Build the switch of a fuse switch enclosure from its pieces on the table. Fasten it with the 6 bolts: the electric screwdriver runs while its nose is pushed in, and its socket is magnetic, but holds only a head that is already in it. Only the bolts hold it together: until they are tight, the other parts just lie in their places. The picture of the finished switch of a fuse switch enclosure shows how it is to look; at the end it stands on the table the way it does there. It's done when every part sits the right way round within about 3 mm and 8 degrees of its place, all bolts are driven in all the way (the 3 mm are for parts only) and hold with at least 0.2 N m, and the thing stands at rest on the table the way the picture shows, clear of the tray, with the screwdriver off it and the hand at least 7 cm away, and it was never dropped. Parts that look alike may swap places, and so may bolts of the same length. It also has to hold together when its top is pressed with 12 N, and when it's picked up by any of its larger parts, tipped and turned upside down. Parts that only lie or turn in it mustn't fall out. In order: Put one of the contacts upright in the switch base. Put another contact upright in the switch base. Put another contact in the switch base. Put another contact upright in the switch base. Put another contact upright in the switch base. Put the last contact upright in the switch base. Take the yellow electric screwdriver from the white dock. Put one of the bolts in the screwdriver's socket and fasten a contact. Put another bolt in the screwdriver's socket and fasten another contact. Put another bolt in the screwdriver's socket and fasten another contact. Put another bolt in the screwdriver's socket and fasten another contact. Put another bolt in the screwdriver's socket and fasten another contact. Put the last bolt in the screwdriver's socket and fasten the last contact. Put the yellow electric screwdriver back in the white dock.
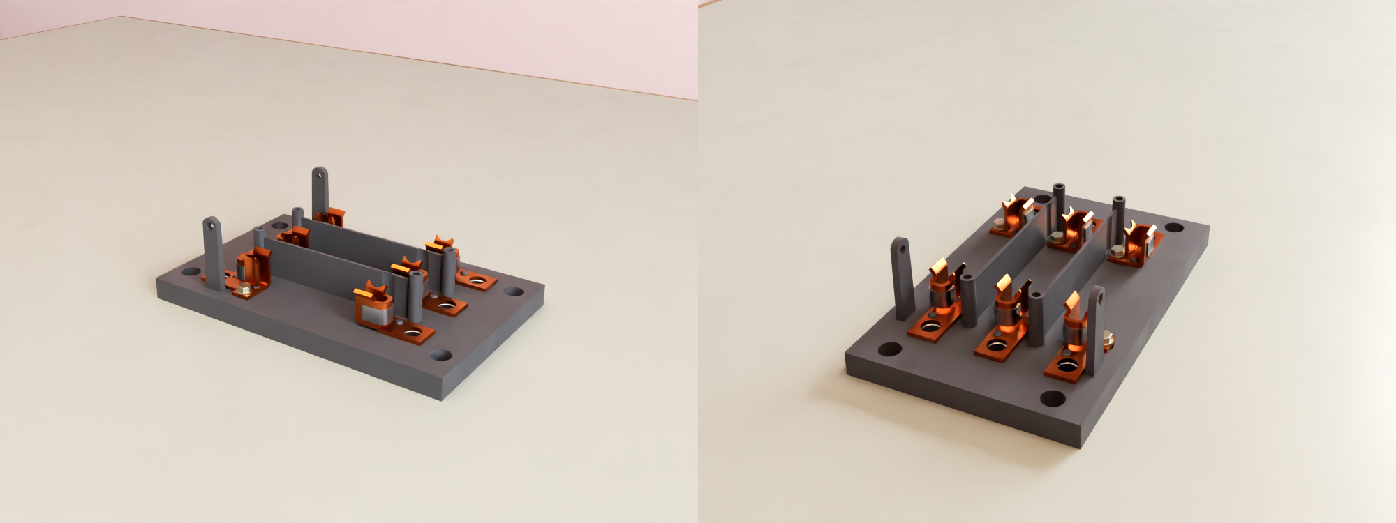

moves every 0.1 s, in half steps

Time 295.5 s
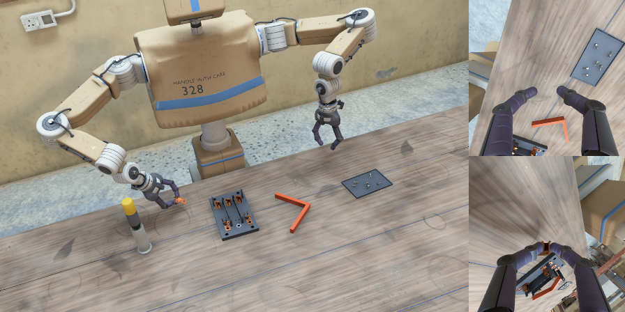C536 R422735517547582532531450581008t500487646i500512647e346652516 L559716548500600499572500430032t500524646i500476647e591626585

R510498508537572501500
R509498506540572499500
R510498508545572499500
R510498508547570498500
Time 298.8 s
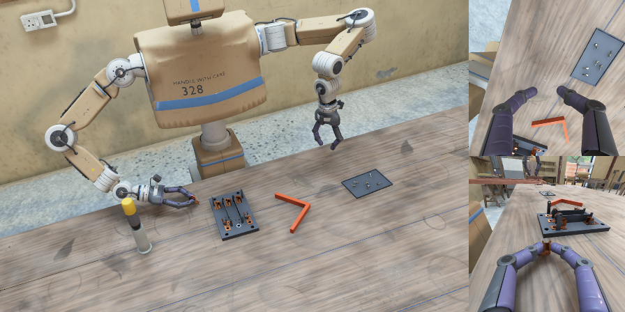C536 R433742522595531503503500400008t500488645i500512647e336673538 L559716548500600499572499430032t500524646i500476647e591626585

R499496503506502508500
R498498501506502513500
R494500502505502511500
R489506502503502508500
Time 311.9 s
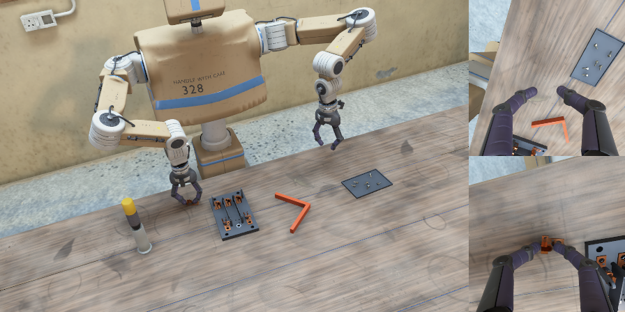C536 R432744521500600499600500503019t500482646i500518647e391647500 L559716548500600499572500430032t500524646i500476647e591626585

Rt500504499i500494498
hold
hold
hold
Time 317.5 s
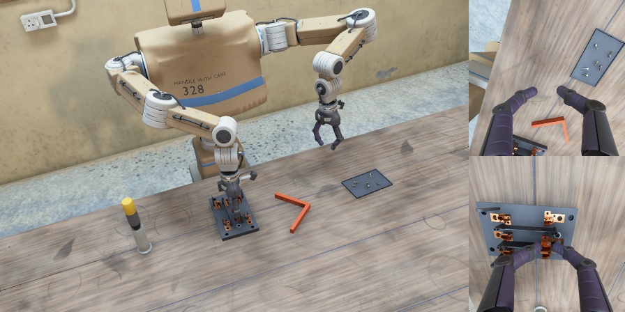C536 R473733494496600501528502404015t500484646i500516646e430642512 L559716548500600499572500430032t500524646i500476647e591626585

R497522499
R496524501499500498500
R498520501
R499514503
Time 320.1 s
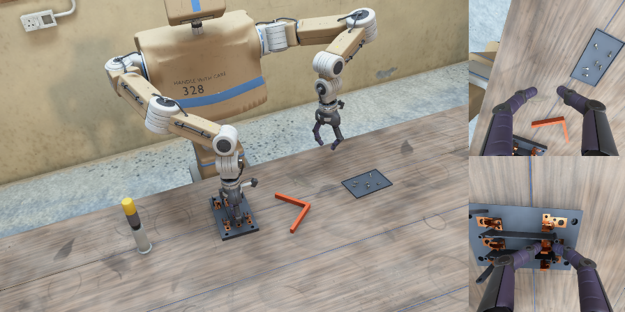C536 R473740493497600500528501404015t500484646i500516646e430647513 L559716548500600499572500430032t500524646i500476647e591626585

hold
R497498502
hold
hold
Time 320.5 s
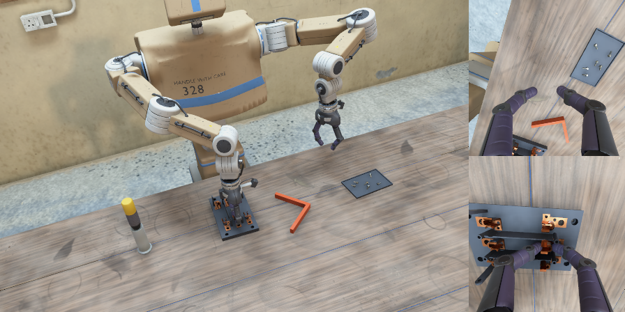C536 R473741493497600500528501404015t500484646i500516646e430647513 L559716548500600499572500430032t500524646i500476647e591626585

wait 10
Rt500502499i500498499
Rt500501500i500499500
Rt500499500i500501500
Rt500496500i500503500
Rt500494500i500506500
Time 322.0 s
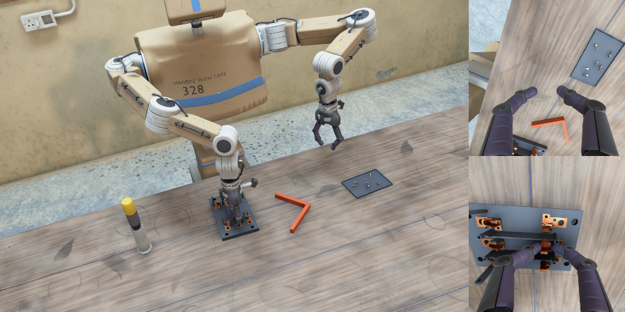C536 R474741493497600500528501404018t500482646i500517646e430647513 L559716548500600499572500430032t500524646i500476647e591626585

Rt500494500i500506500
hold
hold
hold
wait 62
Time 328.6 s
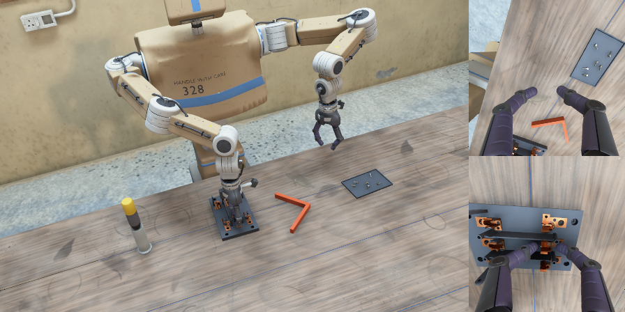C536 R474741493497600500528501404030t500476646i500523646e430647513 L559716548500600499572500430032t500524646i500476647e591626585

R497492502
R497486502
R496474501
R497464502t500497500i500503500
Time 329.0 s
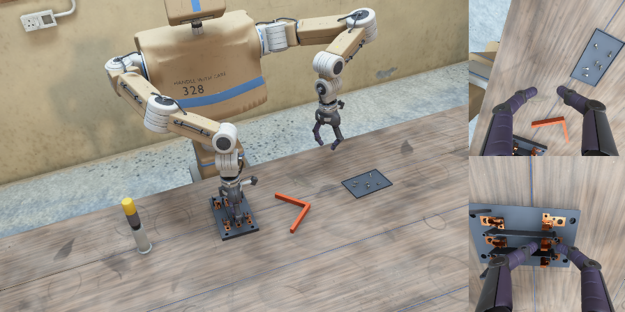C536 R474737493497600500528500404030t500476646i500523646e430645512 L559716548500600499572500430032t500524646i500476647e591626585

R489454502t500486500i500514500
R481446501500498500500
R466442496500494500500
R453444491502490499500
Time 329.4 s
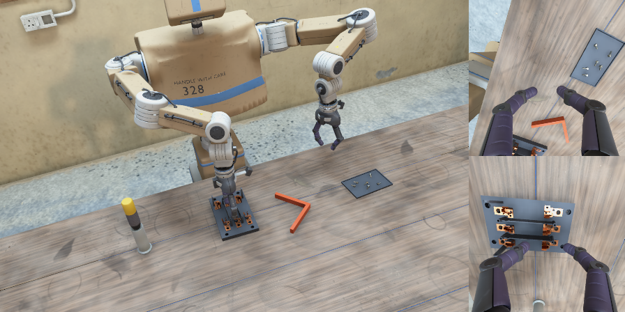C536 R469727492498600499530500405056t500463646i500536646e424639508 L559716548500600499572500430032t500524646i500476647e591626585

R432446485502486499500e438448472
R413448482503484501500
R402448479501482502500e413446479
R400452481503482501500
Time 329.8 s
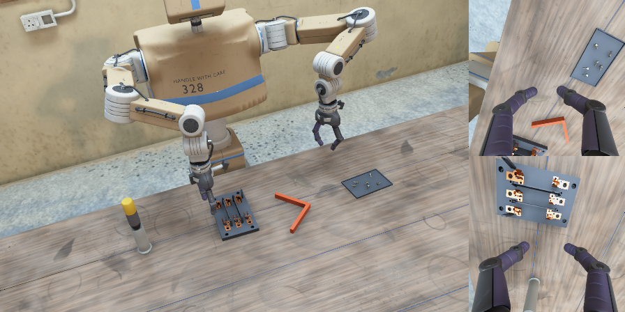C536 R452717488498600499542500409057t500463646i500537646e407628502 L559717548500600499572500430032t500524646i500476647e591625584

R407448481503482501500e419448494
R418444478500482500500
R413448479500482500500e431452508
R408450482503482501500
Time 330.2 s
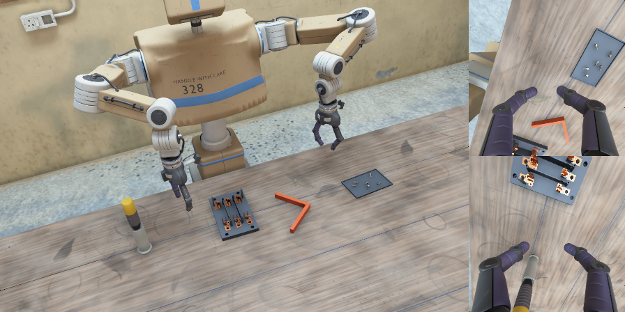C536 R434706483499600499553500415057t500463646i500537646e390618502 L559717548500600499572500430032t500524646i500476647e591626585

R403444481503482501500
R401442478501482502500e430452525
R403446478500482500500
R412450480500482500500
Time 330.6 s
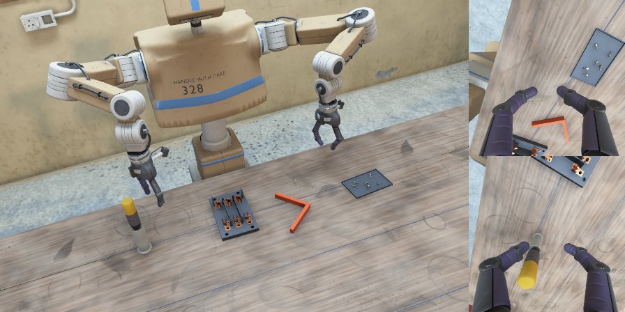C536 R414695478500600499564500423057t500463646i500537646e374609507 L559716548500600499572500430032t500524646i500476647e591626585

R417456484501484502500
R421460483501484502500e462480523
R434474489500488500500
R451490492500490500500
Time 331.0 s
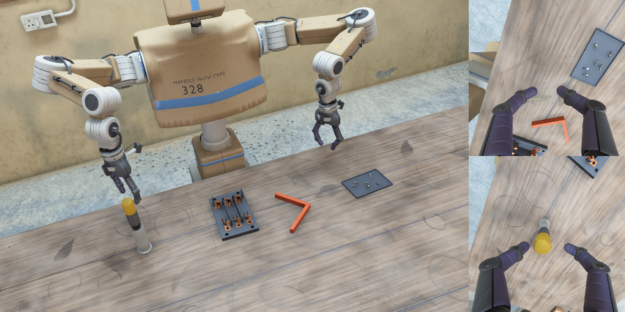C536 R400689475500600500571500430057t500463646i500537646e363606512 L559716548500600499572500430032t500524646i500476647e591626585

R472506497
R488512501
R497510502
hold
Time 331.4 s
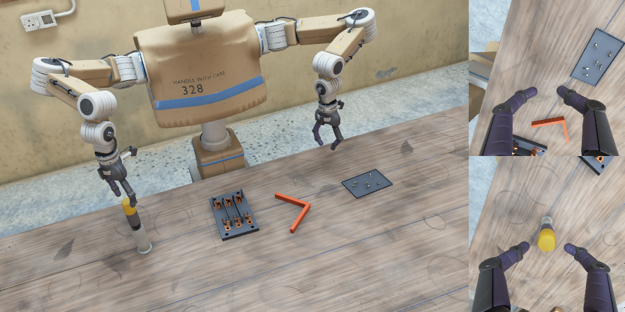C536 R397691475500600500572500431057t500463646i500537646e361607513 L559716548500600499572500430032t500524646i500476647e591626585

hold
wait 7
R499500503
R499508503
R502520503498500501500
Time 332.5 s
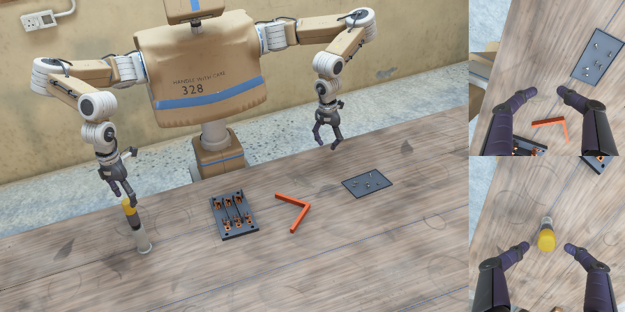C536 R397691475500600500572500431057t500463646i500537646e361607512 L559716548500600499572499430032t500524646i500476647e591626585

R502538503
R502548503t500505500i500495500
R499550503
R499548503t500505500i500495500
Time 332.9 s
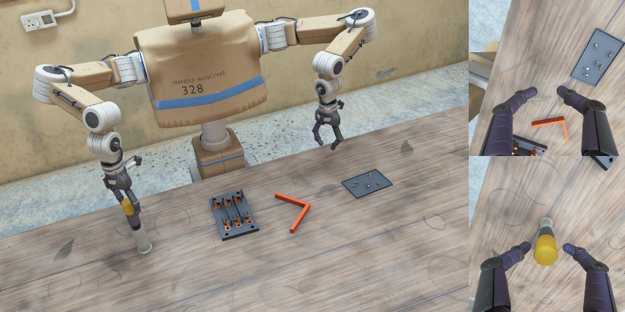C536 R398701475499600500572501431051t500466646i500534646e362612510 L559716548500600499572500430032t500524646i500476647e591626585

R498546504t500501500
R499544503t500503499i500495499
R498540501t500504499i500495499
R499532503
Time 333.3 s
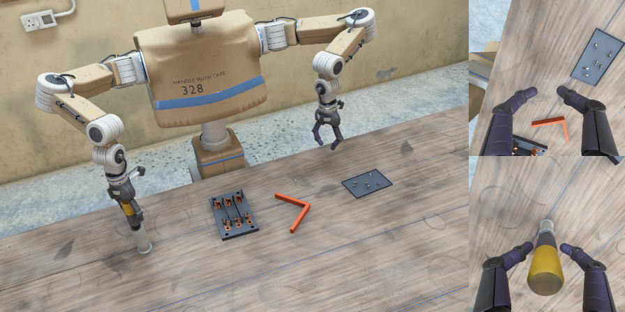C536 R398711475499600500572501431042t500470645i500529646e362618508 L559716548500600499572499430032t500524646i500476647e591626585

R498526504t500500501i500501501
R499518503
R497512502
R498504501t500499500i500501500
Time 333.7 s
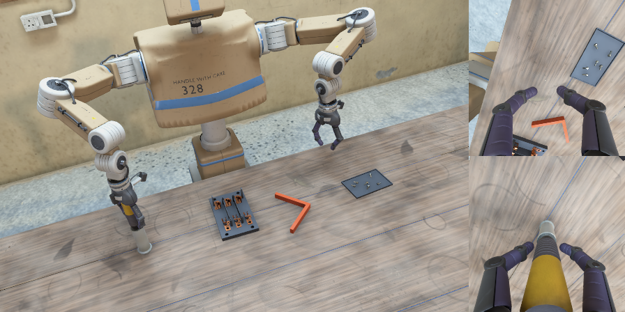C536 R398716475499600499572500431043t500470646i500529647e362621507 L559716548500600499572499430032t500524646i500476647e591626585

hold
hold
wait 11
R499500503
R499502503
